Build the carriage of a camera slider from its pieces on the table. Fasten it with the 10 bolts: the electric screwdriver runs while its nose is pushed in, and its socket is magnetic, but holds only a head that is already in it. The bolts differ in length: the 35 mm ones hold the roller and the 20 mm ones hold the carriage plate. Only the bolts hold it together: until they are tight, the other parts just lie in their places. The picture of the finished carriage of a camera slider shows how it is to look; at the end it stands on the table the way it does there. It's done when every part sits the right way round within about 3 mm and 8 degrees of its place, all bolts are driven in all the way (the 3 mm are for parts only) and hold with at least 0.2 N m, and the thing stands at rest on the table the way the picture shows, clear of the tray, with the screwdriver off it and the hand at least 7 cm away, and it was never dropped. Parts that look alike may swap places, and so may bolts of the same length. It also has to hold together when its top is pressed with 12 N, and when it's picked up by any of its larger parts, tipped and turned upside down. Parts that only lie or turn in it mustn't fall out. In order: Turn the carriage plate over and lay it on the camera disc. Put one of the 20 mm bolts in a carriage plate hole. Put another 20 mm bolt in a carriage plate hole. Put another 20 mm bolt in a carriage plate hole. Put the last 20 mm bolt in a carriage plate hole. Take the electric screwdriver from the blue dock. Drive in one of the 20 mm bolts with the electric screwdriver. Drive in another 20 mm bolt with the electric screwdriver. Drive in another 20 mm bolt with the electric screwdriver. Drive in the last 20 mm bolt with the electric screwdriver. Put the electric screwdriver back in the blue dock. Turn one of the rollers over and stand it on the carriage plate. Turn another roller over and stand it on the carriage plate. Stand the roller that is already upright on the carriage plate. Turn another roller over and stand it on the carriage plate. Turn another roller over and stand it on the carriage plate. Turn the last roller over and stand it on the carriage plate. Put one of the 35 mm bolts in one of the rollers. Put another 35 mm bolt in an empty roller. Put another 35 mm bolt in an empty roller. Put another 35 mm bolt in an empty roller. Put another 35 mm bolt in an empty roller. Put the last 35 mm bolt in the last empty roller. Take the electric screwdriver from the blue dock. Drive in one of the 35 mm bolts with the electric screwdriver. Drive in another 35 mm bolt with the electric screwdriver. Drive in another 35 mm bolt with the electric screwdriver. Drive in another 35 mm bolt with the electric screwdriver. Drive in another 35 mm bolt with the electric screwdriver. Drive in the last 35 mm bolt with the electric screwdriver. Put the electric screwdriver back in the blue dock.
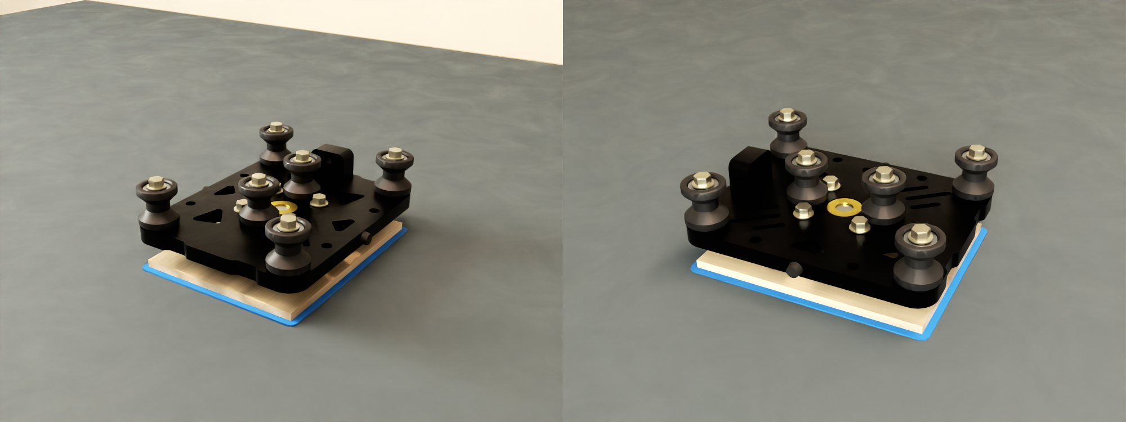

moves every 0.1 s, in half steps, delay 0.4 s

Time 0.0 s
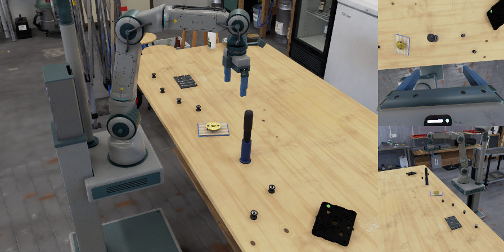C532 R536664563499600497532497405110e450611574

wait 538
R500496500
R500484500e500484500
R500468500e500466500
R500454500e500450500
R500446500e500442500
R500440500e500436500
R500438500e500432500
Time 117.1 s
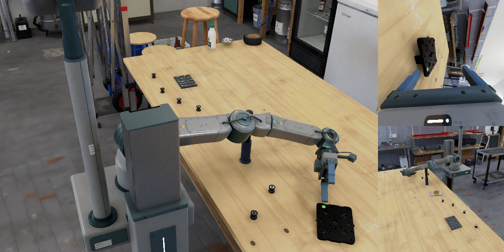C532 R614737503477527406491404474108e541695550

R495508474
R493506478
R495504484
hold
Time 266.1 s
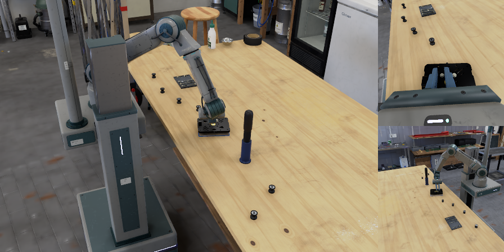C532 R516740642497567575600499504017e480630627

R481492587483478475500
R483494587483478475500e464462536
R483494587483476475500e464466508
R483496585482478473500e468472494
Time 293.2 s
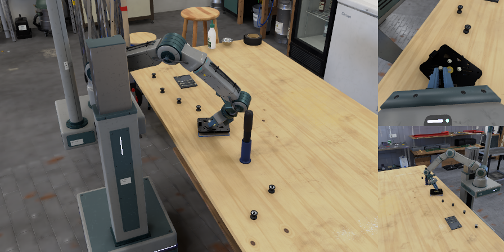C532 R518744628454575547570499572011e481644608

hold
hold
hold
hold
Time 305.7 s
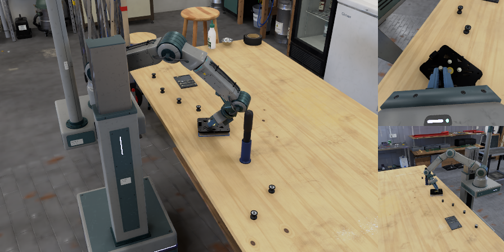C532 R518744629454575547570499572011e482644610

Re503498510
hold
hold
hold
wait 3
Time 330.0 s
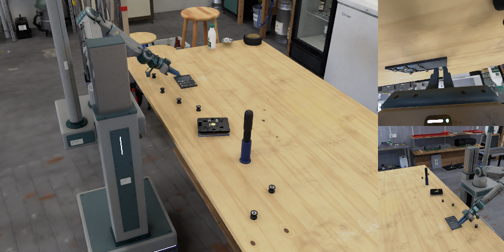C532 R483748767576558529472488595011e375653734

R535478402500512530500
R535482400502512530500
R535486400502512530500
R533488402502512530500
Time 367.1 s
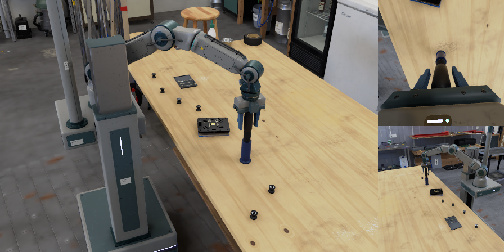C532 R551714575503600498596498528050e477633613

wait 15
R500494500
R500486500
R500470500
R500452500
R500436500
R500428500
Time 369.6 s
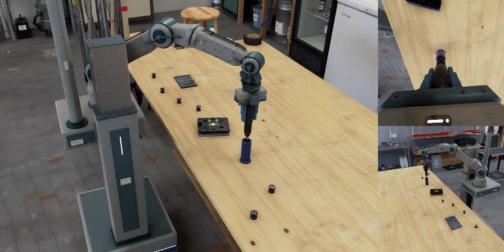C532 R551704576503600498596498528035e475631614

R470462546500518500500
R459476564500526500500
R452486577500532500500
R447494585500534502500
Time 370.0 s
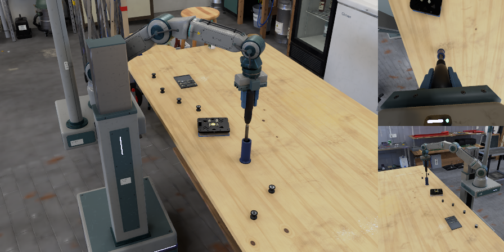C532 R550692577503600498597498526035e474627615

R447502585500534502500
R447508585500534502500
R447514585500536500500
R449518585500536500500
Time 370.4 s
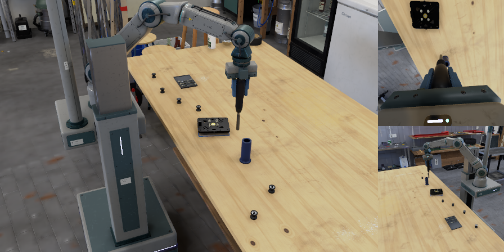C532 R541686592503600497600497506035e465614624

R450522583500534502500
R450526579500532502500
R454534571500530502500
R461538560500524500500
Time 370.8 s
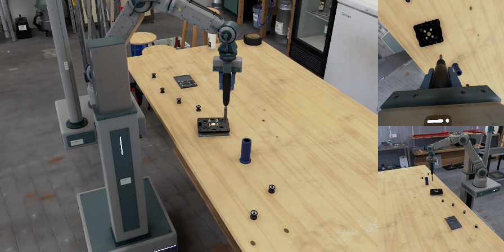C532 R532688608502600497599497483035e455603635

R472538544500518500500
R483534527500512500500
R491526515
R496518506
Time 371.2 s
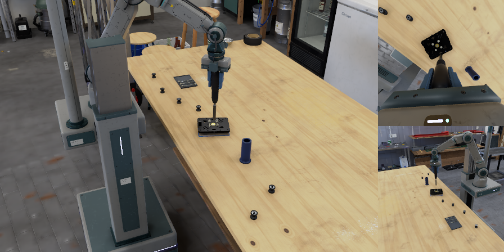C532 R521696626501600496591498458035e447598643

R498508502
hold
hold
hold
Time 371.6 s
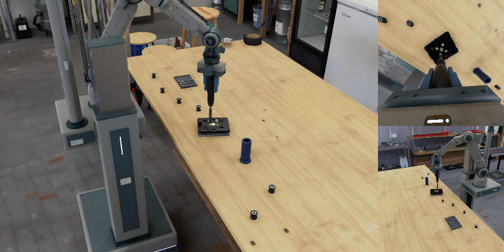C532 R518703632501600496588498452035e446598645

hold
hold
hold
hold
R500498500
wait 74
R500500500
R498504502
R498506504
R498508504
R498510502
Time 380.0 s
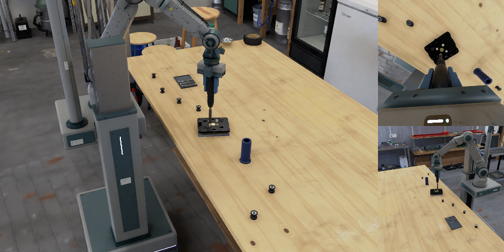C532 R518703632501600496588498452035e447598646

R498514500
R500518500
R500522500
R500518500
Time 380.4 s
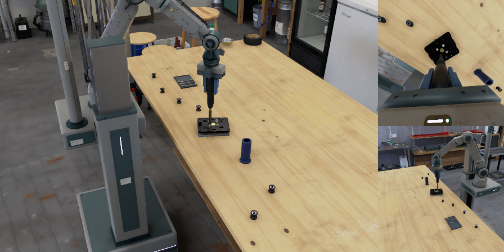C532 R518705633501600496588498452035e447598646

hold
hold
hold
hold
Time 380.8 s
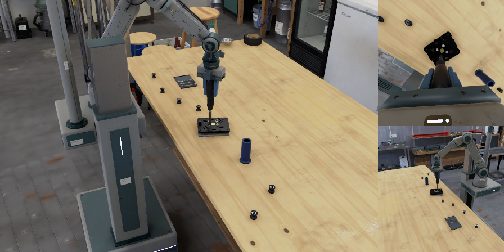C532 R518707633501600496588498452035e449599646

hold
hold
hold
hold
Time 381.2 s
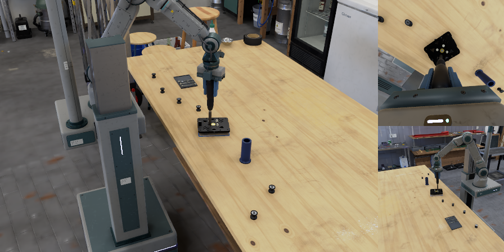C532 R518708632501600496588498452035e449599646

R500510500
hold
R500510500
hold
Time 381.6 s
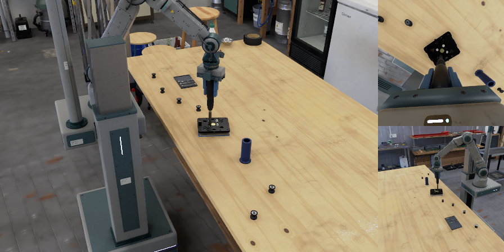C532 R518708632501600496588498452035e449599646

R500510500
hold
R500510500
hold
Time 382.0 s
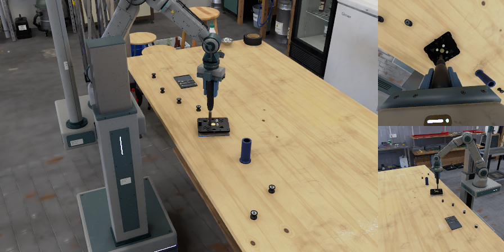C532 R518708632501600496588498452035e449599646

R498510500
hold
R500510500
R500510500
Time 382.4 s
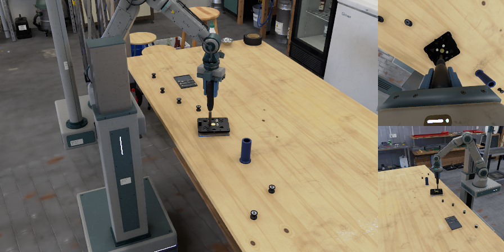C532 R518708632501600496588498452035e449599646

R500512500
hold
R500510500
hold
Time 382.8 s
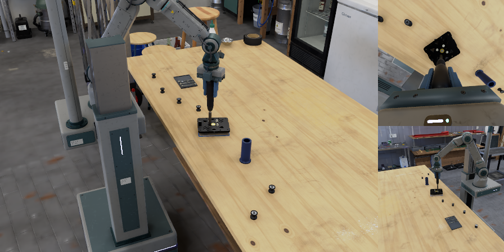C532 R518708632501600496588498452035e449599646

R500510500
hold
R500510500
R500512500
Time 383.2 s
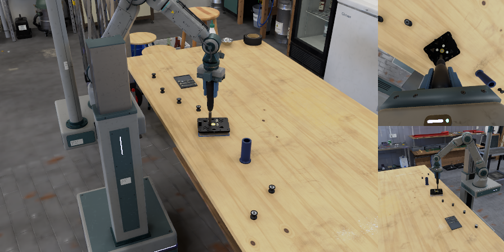C532 R518709632501600496588498452035e449599646

hold
hold
hold
hold
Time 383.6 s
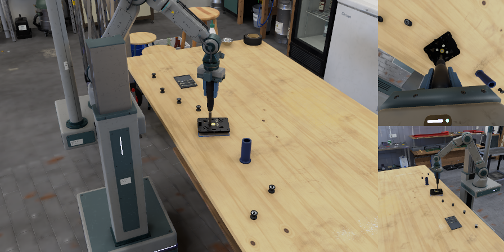C532 R518709632501600496588498452035e449599646

hold
hold
hold
R498510500
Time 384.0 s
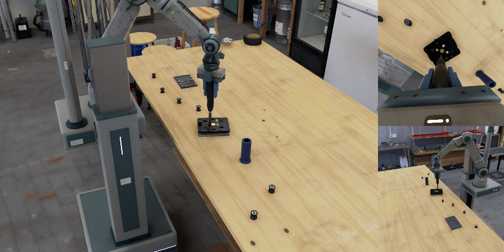C532 R518709632501600496588498452035e449599646

hold
R500512500
hold
hold
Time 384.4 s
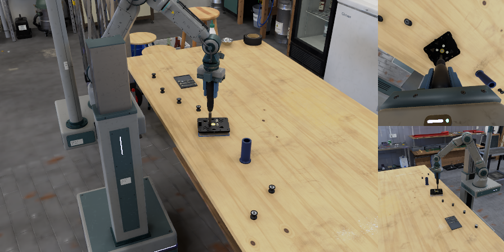C532 R518709632501600496588498453035e449599646

hold
hold
R500510500
hold
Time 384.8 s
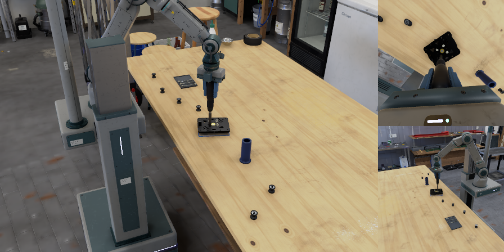C532 R518709632501600496588498452035e449599646

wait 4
Re512508543
hold
hold
hold
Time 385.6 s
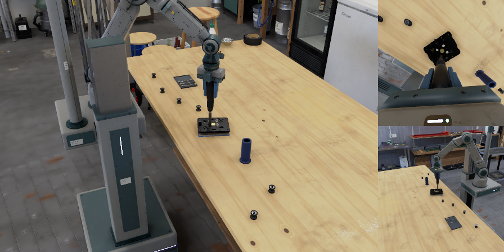C532 R518709632501600496588498452035e449599646

R498510498502502500500
R498506500
R500500502
R500490500
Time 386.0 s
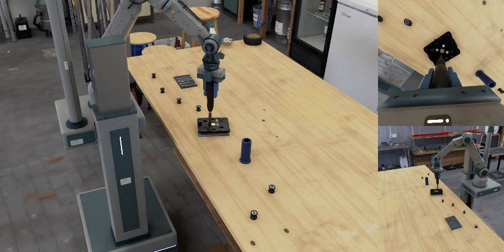C532 R518709633501600496588498452035e450600651

R500482500
R500474504
R499468512
R497478526
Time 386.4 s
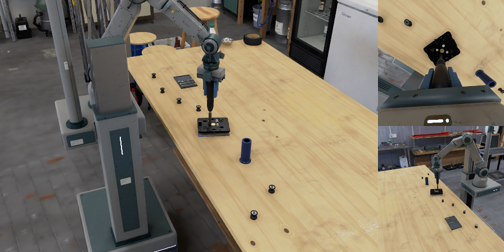C532 R518709632501600497588498452035e450600651

R498492540
R500500538
R499502526
R501502510
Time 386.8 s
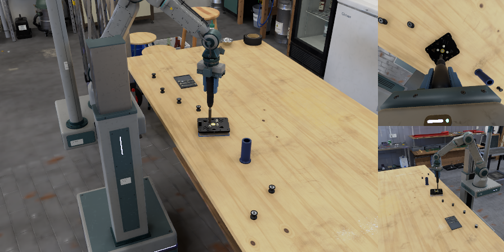C532 R517704634501600497587498451035e448598651

hold
hold
R500498500
hold
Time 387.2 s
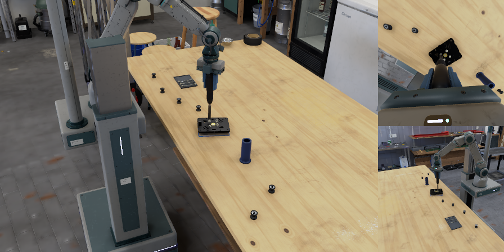C532 R517704641500600497587498452035e446598654

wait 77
R500500500
R500504502
R500508502
R498508502
R498510500
R500514500
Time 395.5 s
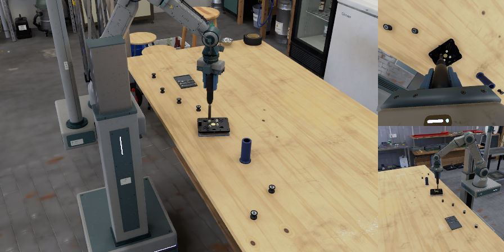C532 R518704641501600497587498452035e447598654

R500520500
R500518500
hold
R500510500
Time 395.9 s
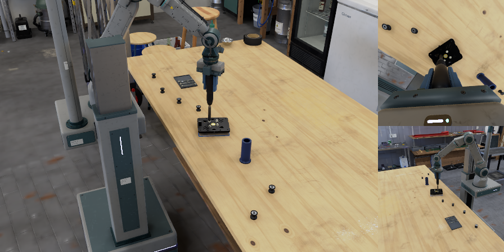C532 R517706641501600497587498452035e447598654

R500512500
hold
hold
hold
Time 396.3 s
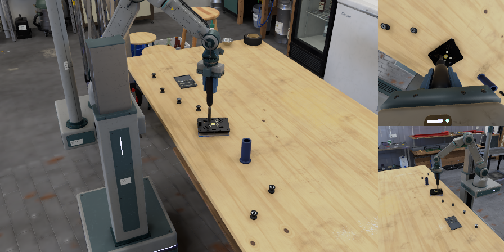C532 R517707641500600497588498452035e449599654

R498510500
hold
hold
R500510500
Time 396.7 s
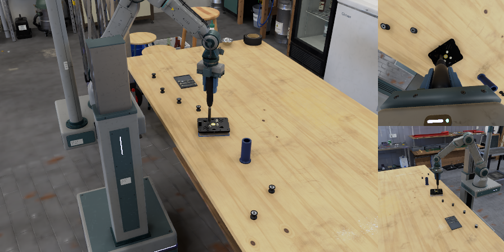C532 R518708641500600497588498452035e449599654

hold
R500512500
hold
hold
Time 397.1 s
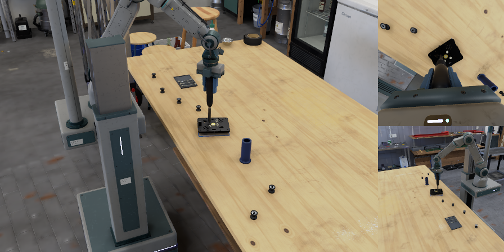C532 R517708641501600497588498452035e448599654

hold
hold
hold
hold
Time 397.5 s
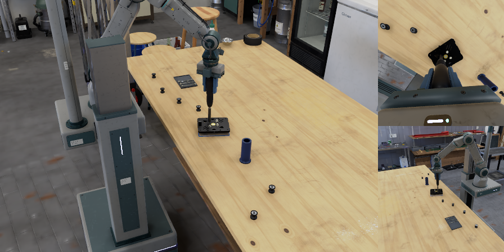C532 R517708641500600497588498452035e449599654

R498512500
hold
hold
hold
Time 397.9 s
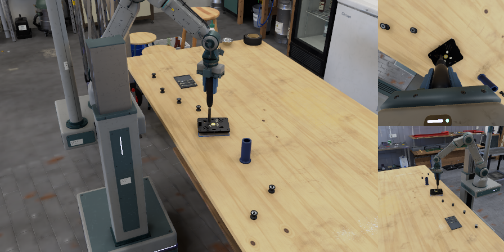C532 R518708641500600497588498452035e449599654

hold
hold
R500512500
hold
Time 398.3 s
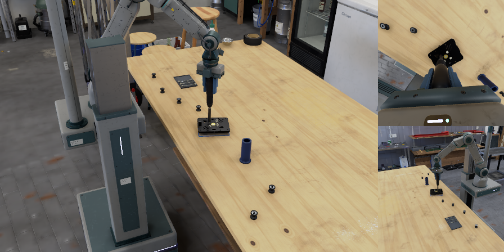C532 R517708641501600497588498452035e449599654

hold
hold
hold
hold
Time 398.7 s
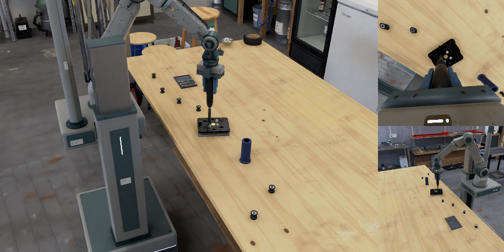C532 R517709641501600497588498452035e449599654

R498512500
hold
hold
hold
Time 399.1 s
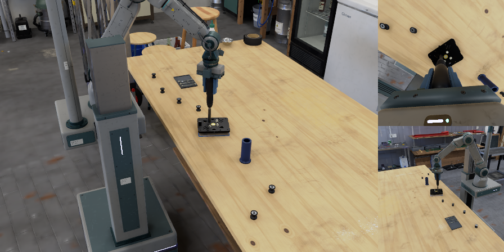C532 R517709641500600497588498452035e449599654

R500512500
hold
hold
hold
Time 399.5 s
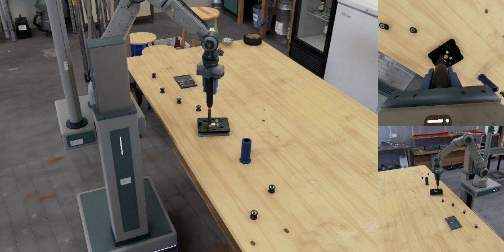C532 R517709641501600497588498452035e449599654

hold
hold
hold
hold
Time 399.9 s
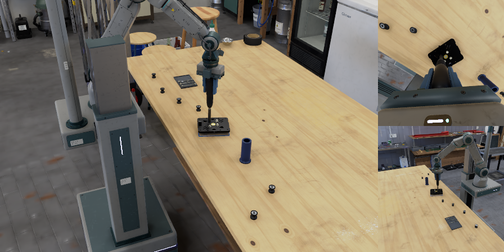C532 R517709641501600497588498452035e449599654

hold
hold
hold
hold
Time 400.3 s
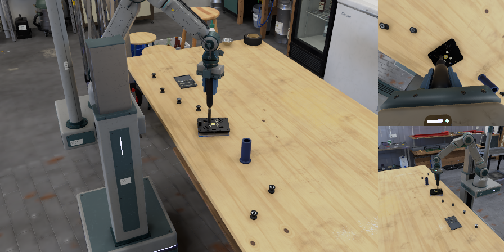C532 R517709641501600497588498452035e449599654

hold
hold
hold
Re507506518
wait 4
R500506502
R498498502
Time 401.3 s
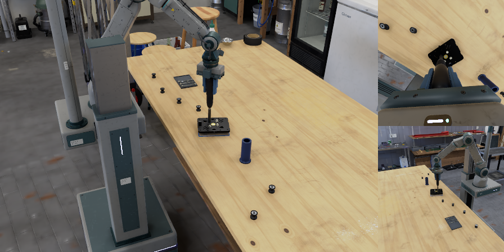C532 R517709641501600497588498452035e449600656

R498488500
R500480500
R506472500
R516472501
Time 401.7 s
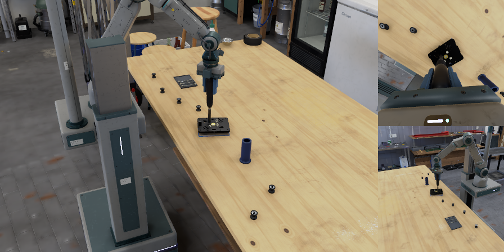C532 R517709641500600497588498452035e449600656

R532482502
R542494502
R534502500
R520504499
